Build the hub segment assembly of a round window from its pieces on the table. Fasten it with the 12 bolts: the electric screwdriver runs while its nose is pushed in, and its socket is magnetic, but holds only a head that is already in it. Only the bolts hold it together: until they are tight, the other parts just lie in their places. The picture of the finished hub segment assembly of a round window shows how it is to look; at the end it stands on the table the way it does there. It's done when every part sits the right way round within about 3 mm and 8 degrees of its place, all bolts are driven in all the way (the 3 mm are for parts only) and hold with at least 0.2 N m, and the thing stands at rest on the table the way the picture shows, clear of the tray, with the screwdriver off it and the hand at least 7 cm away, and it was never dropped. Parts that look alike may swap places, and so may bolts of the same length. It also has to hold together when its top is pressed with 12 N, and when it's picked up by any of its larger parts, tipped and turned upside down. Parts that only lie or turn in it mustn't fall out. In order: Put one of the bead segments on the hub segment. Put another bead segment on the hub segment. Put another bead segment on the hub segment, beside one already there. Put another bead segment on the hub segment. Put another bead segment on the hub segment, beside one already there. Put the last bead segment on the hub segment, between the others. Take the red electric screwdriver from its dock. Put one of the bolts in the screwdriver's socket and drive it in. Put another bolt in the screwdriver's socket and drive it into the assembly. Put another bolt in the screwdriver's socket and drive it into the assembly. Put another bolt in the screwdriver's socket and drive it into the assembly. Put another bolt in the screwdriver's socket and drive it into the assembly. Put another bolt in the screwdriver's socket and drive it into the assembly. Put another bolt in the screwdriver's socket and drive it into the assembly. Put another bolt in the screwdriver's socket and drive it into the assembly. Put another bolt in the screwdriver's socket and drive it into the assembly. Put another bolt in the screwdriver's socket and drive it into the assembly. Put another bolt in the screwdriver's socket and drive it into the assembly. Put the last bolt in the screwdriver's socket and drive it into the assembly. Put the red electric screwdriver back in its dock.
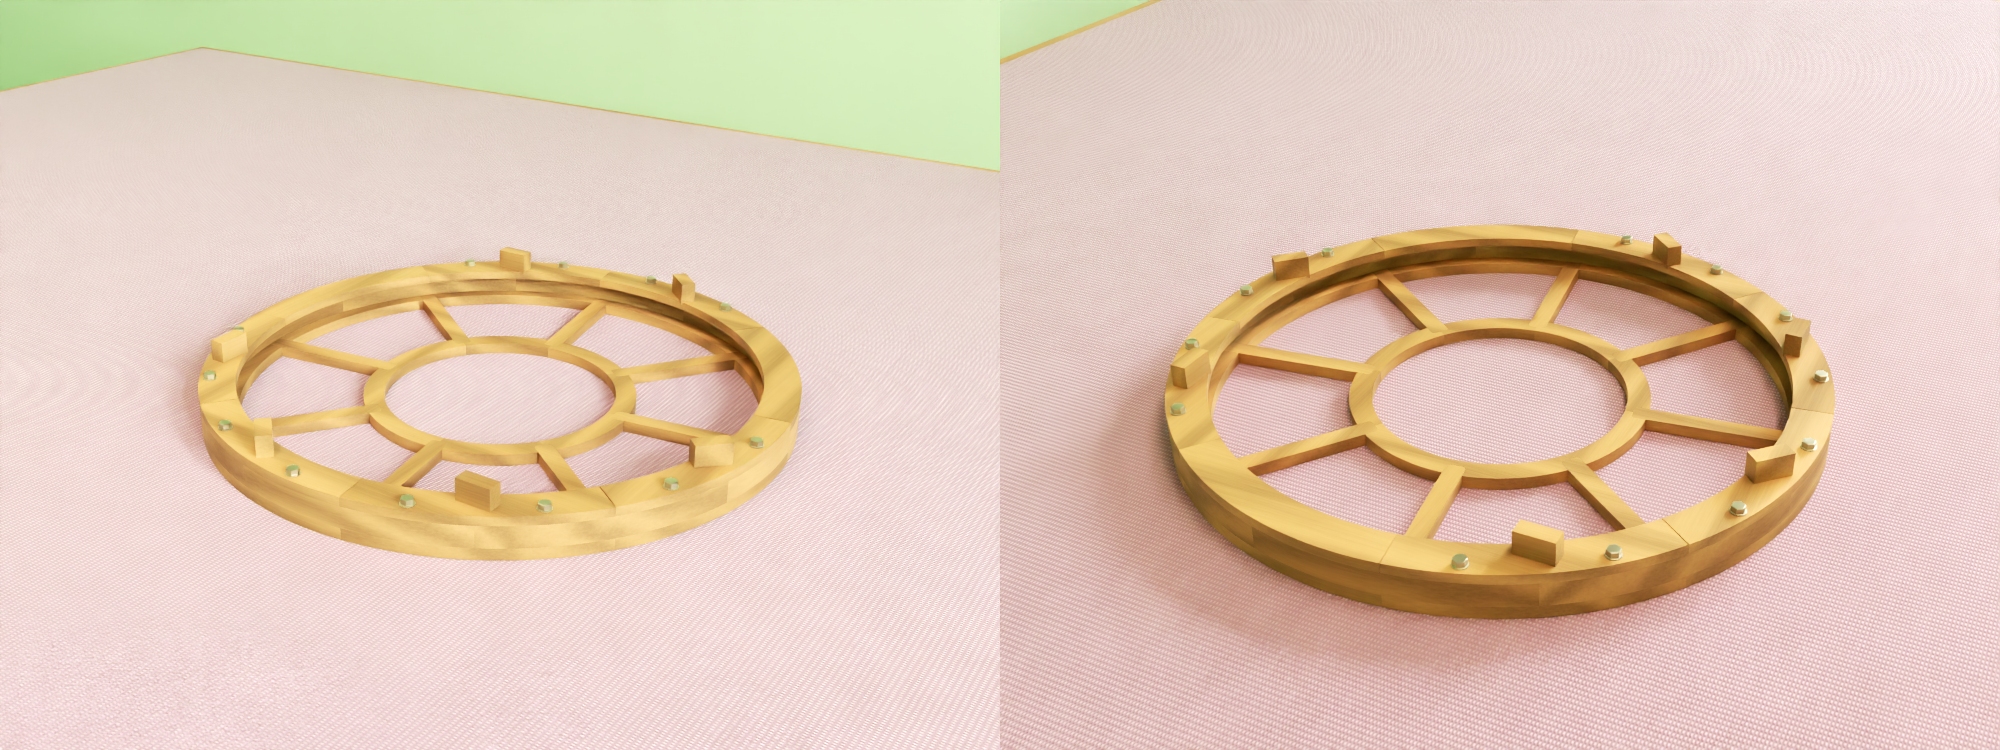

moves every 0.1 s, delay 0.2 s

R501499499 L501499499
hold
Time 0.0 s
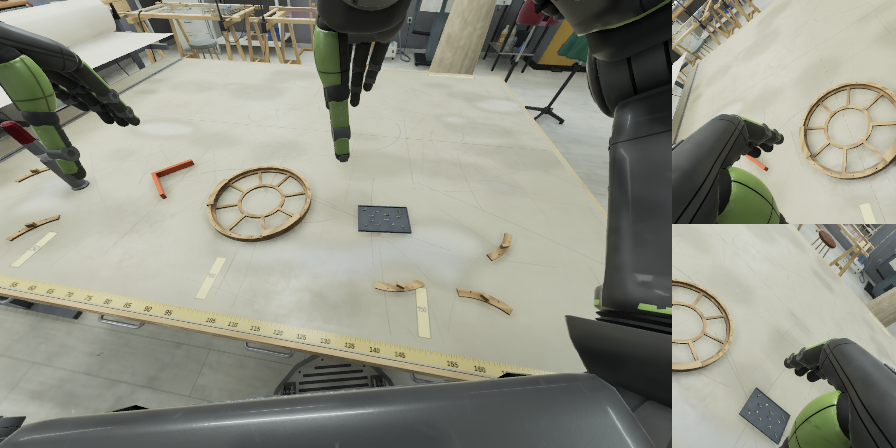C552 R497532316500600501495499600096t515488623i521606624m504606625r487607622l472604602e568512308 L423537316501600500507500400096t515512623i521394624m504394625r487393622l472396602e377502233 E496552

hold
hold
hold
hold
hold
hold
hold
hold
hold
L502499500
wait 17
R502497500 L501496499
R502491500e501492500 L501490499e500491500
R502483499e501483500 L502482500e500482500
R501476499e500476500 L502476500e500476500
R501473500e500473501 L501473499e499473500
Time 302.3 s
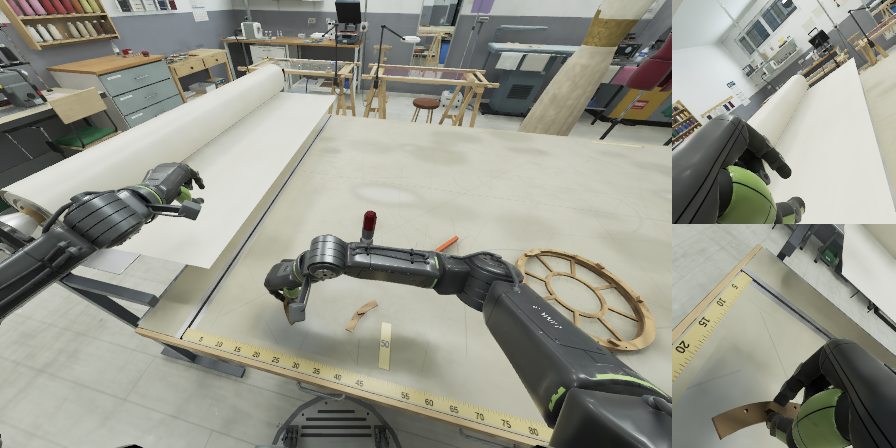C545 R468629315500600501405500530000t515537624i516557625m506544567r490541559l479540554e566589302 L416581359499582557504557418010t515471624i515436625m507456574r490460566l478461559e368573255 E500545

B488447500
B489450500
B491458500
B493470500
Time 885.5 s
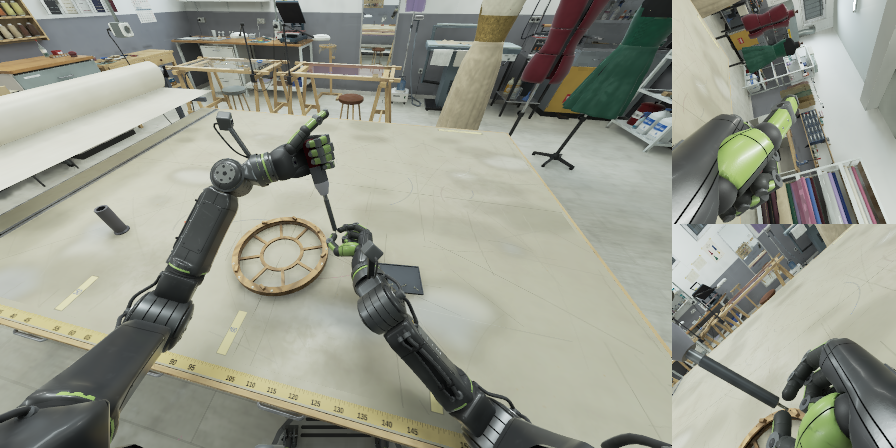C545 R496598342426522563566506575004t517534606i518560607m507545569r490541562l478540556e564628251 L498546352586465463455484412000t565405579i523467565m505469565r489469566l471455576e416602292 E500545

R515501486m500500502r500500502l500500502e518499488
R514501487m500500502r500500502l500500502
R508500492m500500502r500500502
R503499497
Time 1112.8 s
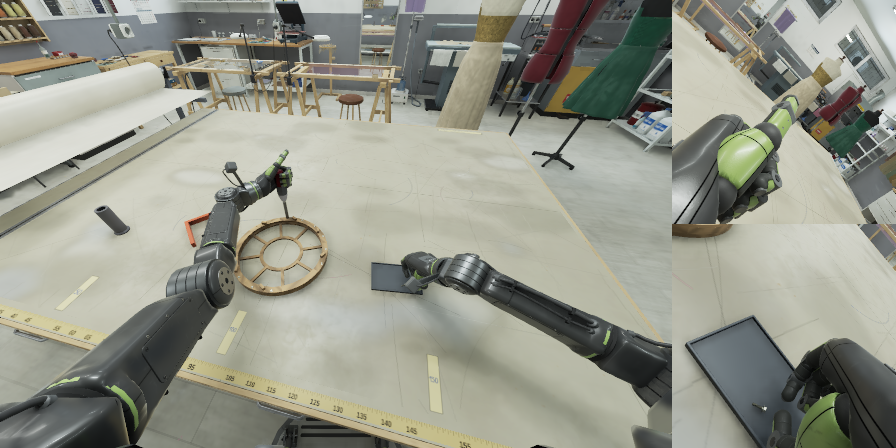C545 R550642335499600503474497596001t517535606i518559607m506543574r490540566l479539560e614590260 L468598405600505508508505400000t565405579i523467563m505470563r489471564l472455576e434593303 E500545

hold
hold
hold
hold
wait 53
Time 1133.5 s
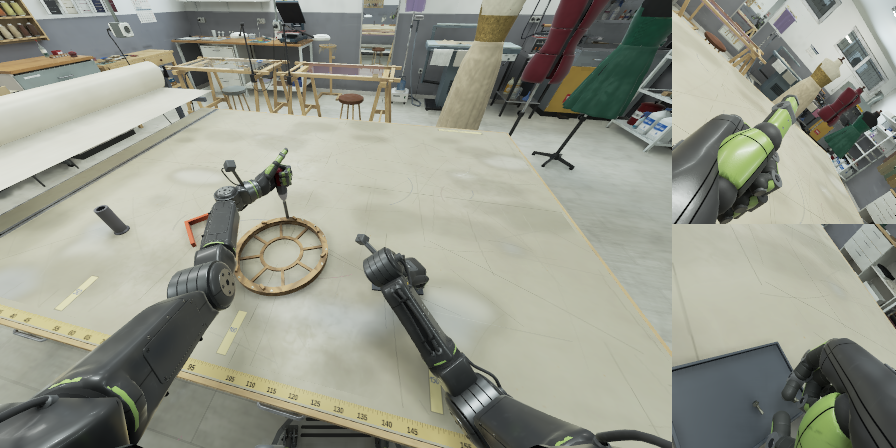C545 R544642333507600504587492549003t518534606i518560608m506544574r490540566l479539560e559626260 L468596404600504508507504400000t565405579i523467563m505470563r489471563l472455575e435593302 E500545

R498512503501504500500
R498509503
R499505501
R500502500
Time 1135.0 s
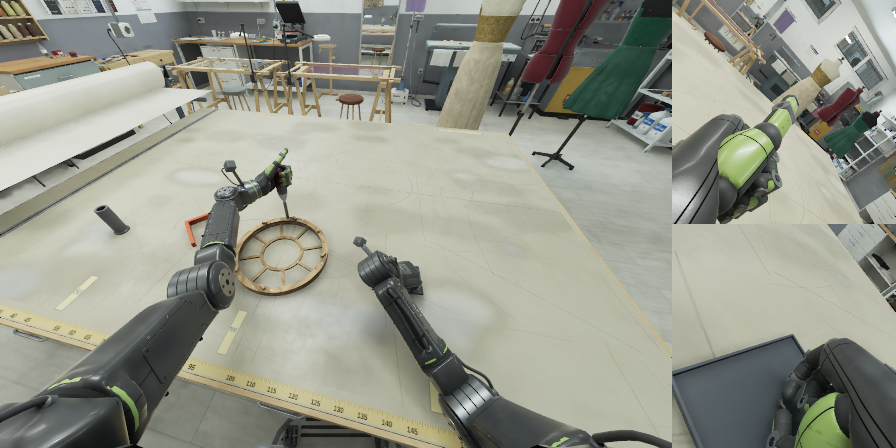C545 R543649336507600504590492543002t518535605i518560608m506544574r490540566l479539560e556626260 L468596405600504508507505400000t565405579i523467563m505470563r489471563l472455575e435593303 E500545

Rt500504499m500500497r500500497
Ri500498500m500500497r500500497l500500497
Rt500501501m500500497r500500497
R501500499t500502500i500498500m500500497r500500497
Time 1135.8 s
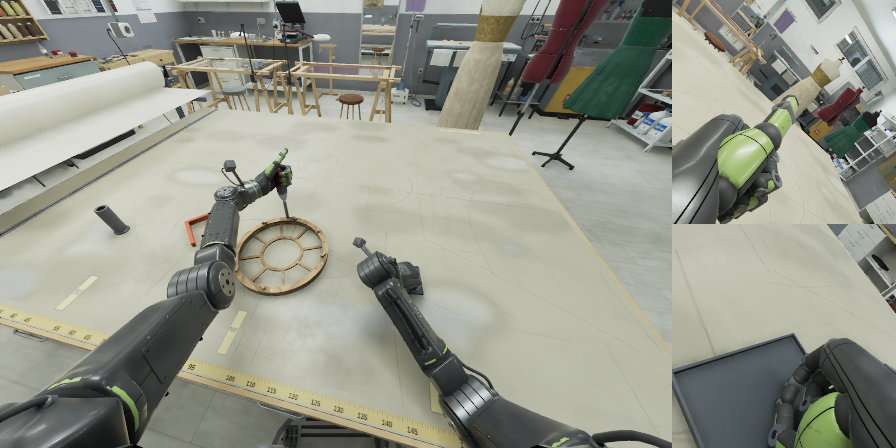C545 R543650336507600504590492544000t518540604i519554606m507544567r490540560l479539554e556626260 L468596405600504508507504400000t565405579i523467563m505470563r489471563l472455575e435593303 E500545

R500497499i501495498m500501498
R500497499t501505498r499501499l500501499
R500495499m500501499l500501499
R500490500r499502499
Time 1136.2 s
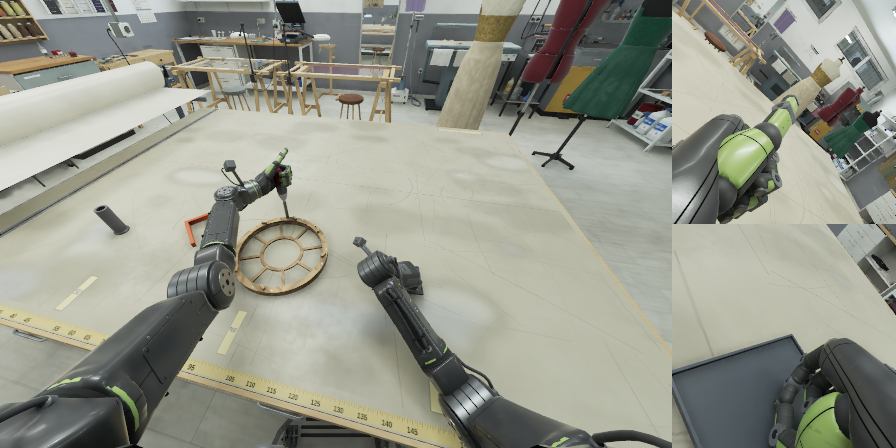C545 R543649335507600504590492544000t518540605i520553607m507544563r490541557l479541552e556626260 L468596404600504508507504400000t565405579i523467563m505470563r489471563l472455575e435593302 E500545

R500487500i501495497
R501487499
R501490499
R500495499
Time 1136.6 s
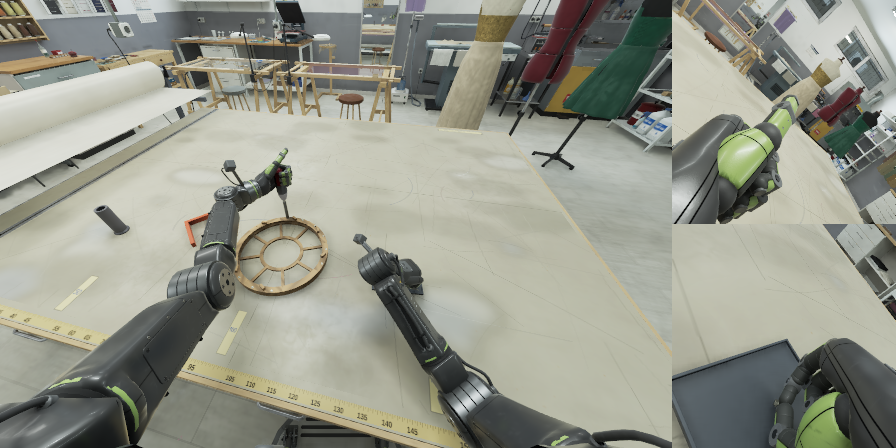C545 R543646336507600504590492544000t518541605i519553607m507545563r490542556l478542551e556626261 L468596404600504508507504400000t565405579i523467563m505470563r489471563l472455575e435593302 E500545

hold
R500499499
hold
hold
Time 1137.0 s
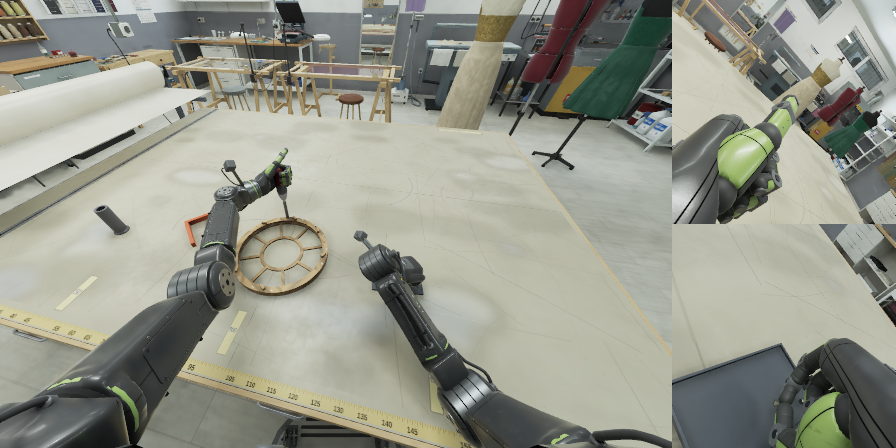C545 R543643335507600504590492544000t518541605i520553607m507545563r490543556l478542551e556626262 L468596404600504508507504400000t565405579i523467563m505470563r489471563l472455575e435593302 E500545

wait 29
R499498499 L499501496501500500500
R496495499503498503500 L494501487506500497500
R493490498507496506500 L488501478511500493500
R489485496510493510500 L485500473514500492500
R486481496513491513500 L485501472515501492500
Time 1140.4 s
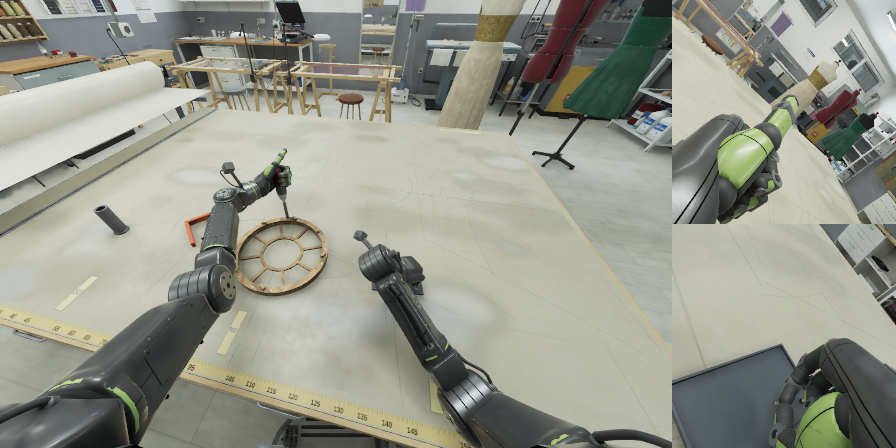C545 R542642335505600506589493545000t518541605i520553607m507545563r490543556l478542551e556626261 L467596402600501508508508401000t565405579i523467563m505470563r489471563l472455575e435596300 E500545

R485480496514491514500 L485504473515501491500
R485481496514490515500e512504482 L485505474514500491500
R486481497513490516500e522501486 L485507474514500491500
R487482497512490517500e524499487 L487506476514501492500
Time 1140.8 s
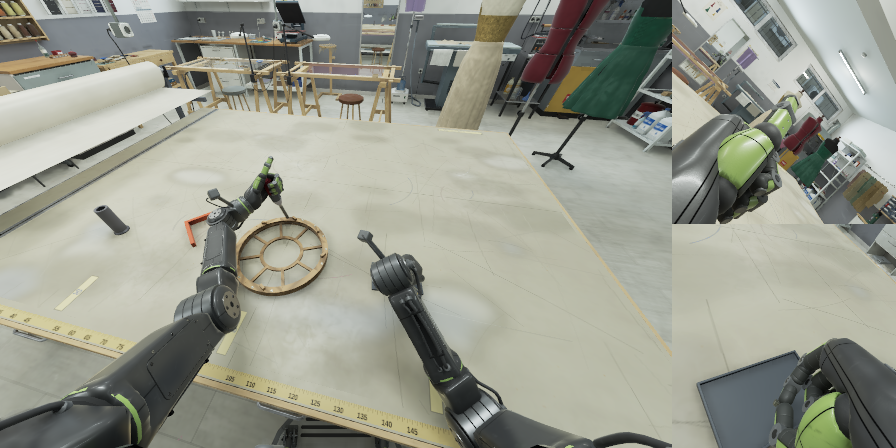C545 R535634335483595526583500556000t518541605i520553607m507545563r490543556l478542551e560628252 L460596390599485506510531406000t565405579i523467563m505470563r489471563l472455576e437606293 E500545

R486483497511490517500 L491498482508500495500
R484485496511490517500 L495487487
R482487495510490518500 L500476487499503500500
R482490496509490519500 L505469486497505500500
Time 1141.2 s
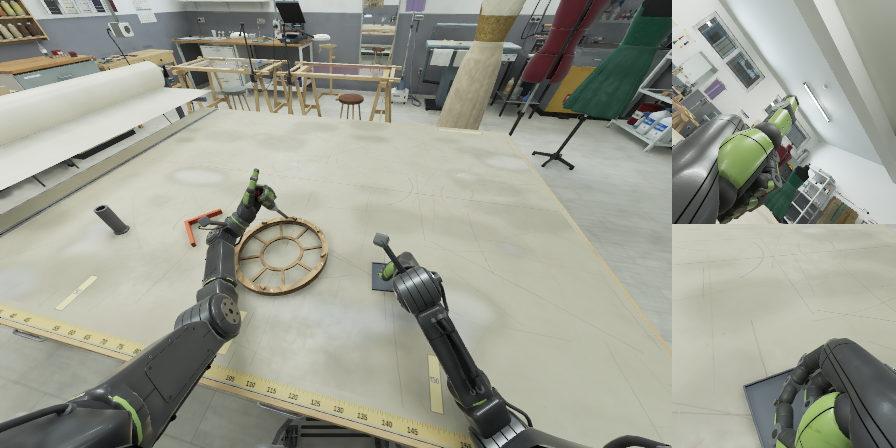C545 R529627334459584536574507567000t518541605i520553607m507545563r490543556l478542551e566628247 L455597382597475503514544411000t565405579i523467563m505470563r489471563l471455575e437608291 E500545

R481493497509490519500t502505497 L514466485493508499500
R480496498508490519500 L522465484490511498500e501510488
R478498498506490519500e510498487 L526464484489512498500e488509487
R476499498505490519500 L526465484488512499500e479506490
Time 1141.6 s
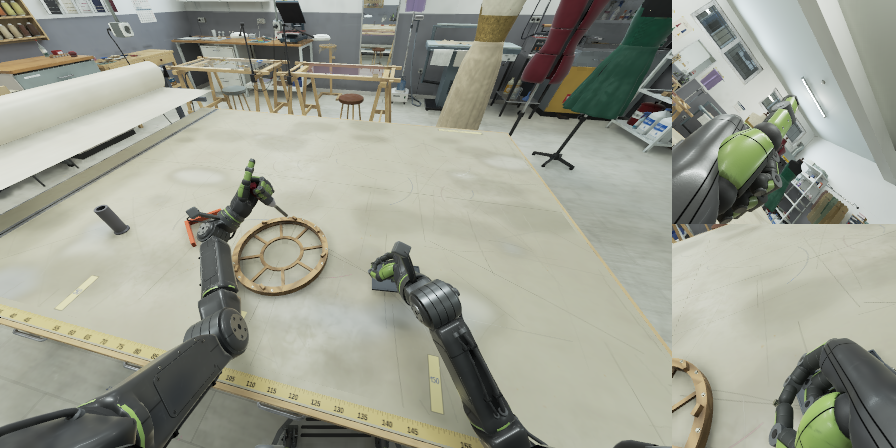C545 R520622333432563539559515579000t518541605i520553607m507545563r490543556l478542551e569629237 L457585376596474498508538408000t565405579i523467563m505470563r489471563l472456575e441612286 E500545

R475499499504490520500 L527467483488512499500e473502493
R476500499503490520500 L528469482489512500500e469499495
R481500499502492516500 L529473482489512500500e468494499
R487500499501495511500 L530474482488512501500
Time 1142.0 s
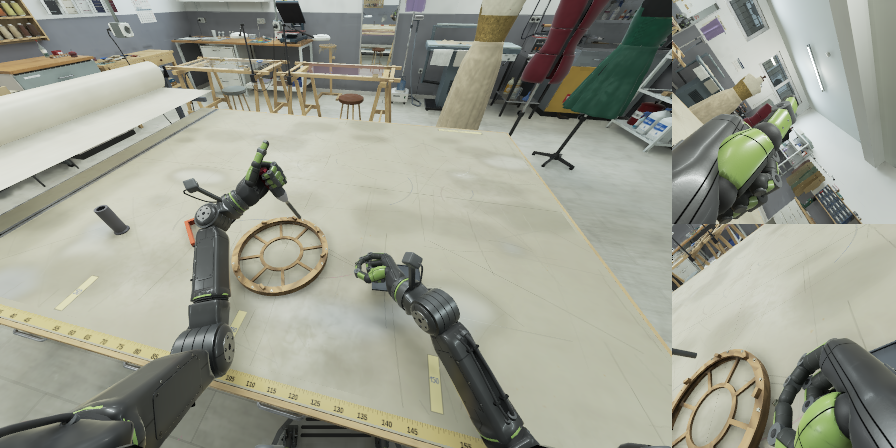C545 R508620333412536531540523589000t519541605i520553607m507545563r490543556l478542551e573628233 L469570369594470485491521403000t565405579i523467563m505470563r489471563l471456575e433615282 E500545

R493500499501497506500 L531474482488512502500
L532473481489511502500e492489511
R500499499500500500500 L533473481489512503500
R500499499 L531474481489512504500
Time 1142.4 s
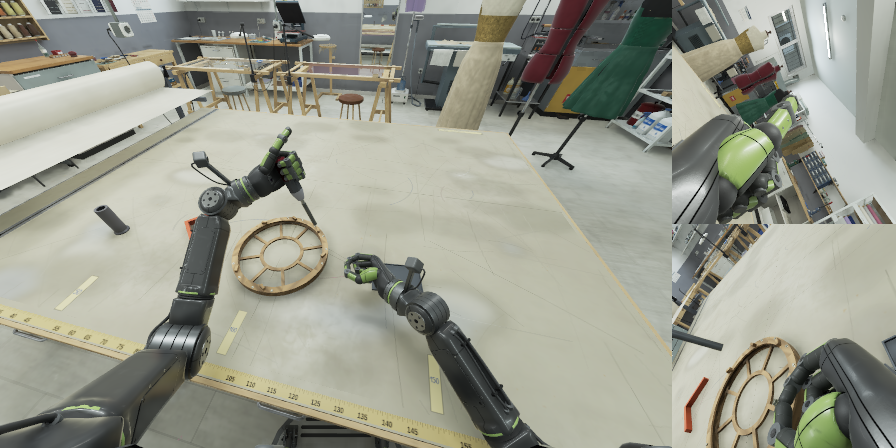C545 R502620332405519523528527592000t519540605i520553607m507545563r490543556l478542551e575627234 L482559361591467474473503404000t565405579i523467563m505470562r489471563l471456575e423612283 E500545

L525479484491509503500
L518484488494506502500
L509491492
Rt500506497 L502496497500501501500
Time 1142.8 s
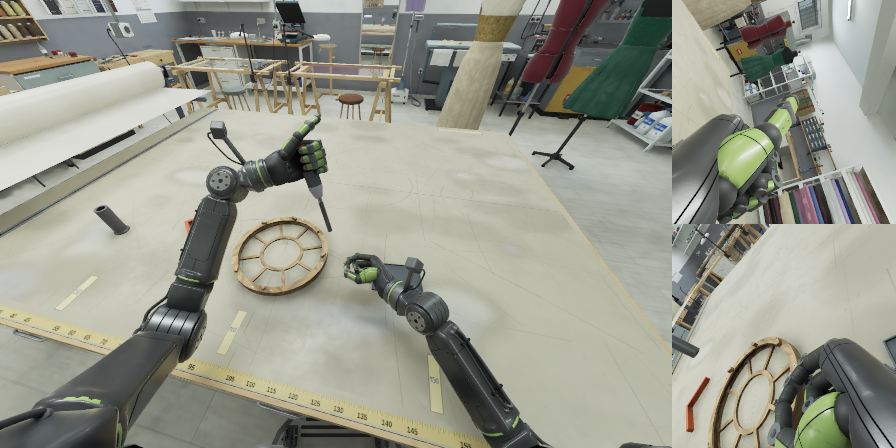C545 R502620333405519523528527592000t519540605i520553607m507545563r490543556l478542551e575627234 L495549352587466464458486410000t565405579i523467563m505470562r489471563l471456575e421607289 E500545

L500499499
hold
hold
hold
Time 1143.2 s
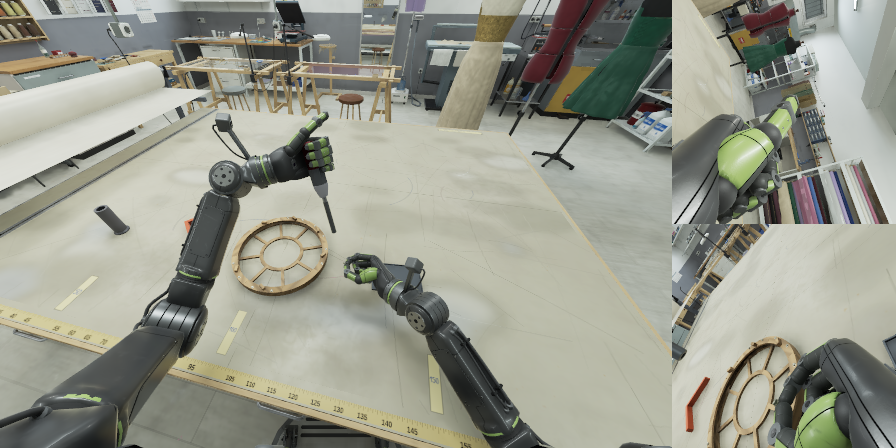C545 R502620332405519523528527592000t519541605i520553607m507545563r490543556l478542551e575627234 L498547351586466462455484412000t565405579i523467563m505470562r489471563l471456575e422605290 E500545

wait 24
Ri500496498
hold
hold
hold
hold
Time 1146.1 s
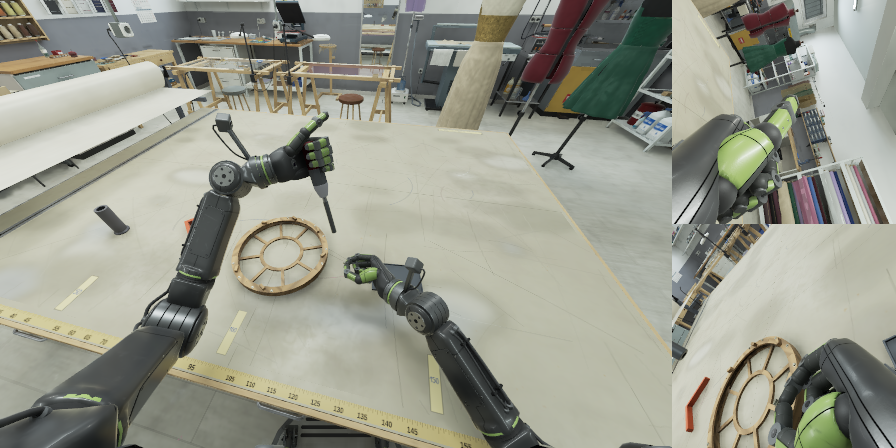C545 R502620332405519523528527592000t519541605i519553607m507545563r490543556l478542551e575627234 L498547351586466462455484412000t565405579i523467563m505470562r489471563l471456575e422605290 E500545

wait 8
R499497500
R496489503
R493479506501499499500
R492474508501499498500
R492473509
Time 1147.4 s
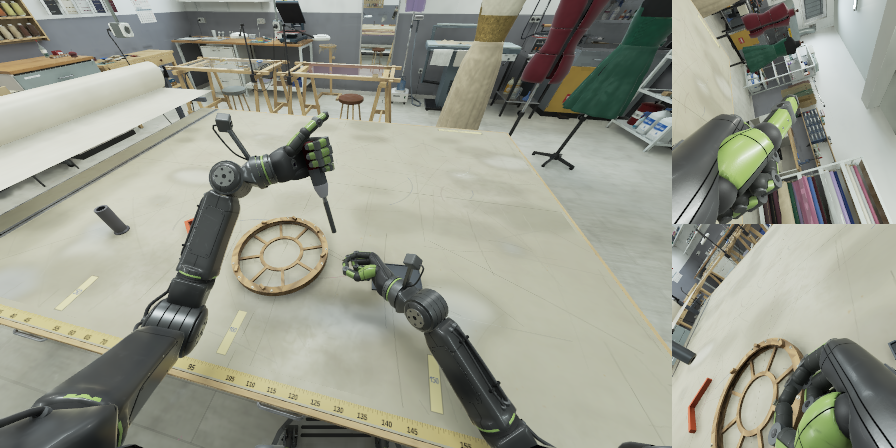C545 R501617334405519523528527592000t519541605i519553607m507545563r490543556l478542551e574628236 L498547351586466462455484412000t565405579i523467563m505470562r489471563l471456575e422605290 E500545

R492472509501500499500
R492474508501499498500
R494484504501499499500
hold
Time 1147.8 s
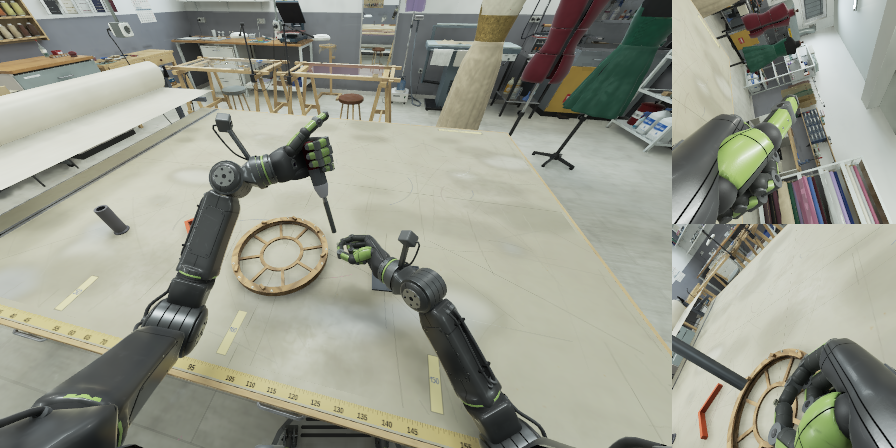C545 R497606338405521523528525593000t519541605i519553607m507545563r490543556l478542551e569628245 L498547351586466462455484412000t565405579i523467563m505470562r489471563l471456575e422605290 E500545

hold
hold
hold
hold
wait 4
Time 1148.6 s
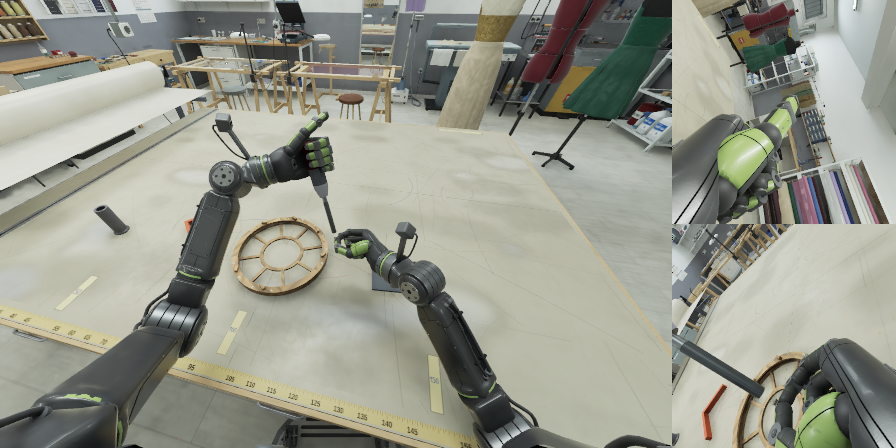C545 R496603339405521522527524593000t519541605i519553607m507545563r490543556l478542551e568628249 L498547351586466462455484412000t565405579i523467563m505470562r489471563l471456575e422606290 E500545

hold
hold
hold
Rt500506497
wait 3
Rt500505496
Ri501495497
hold
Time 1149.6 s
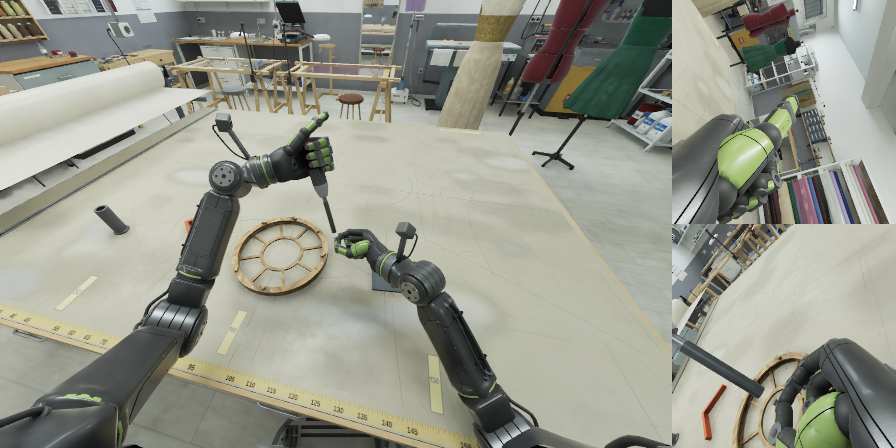C545 R496603339405521522527524593000t519541606i519553607m507545563r490543556l478542551e568628249 L498547351586466462455484412000t565405579i523467563m505470562r489471563l471456575e422605290 E500545

hold
hold
hold
R500496499
R500493500
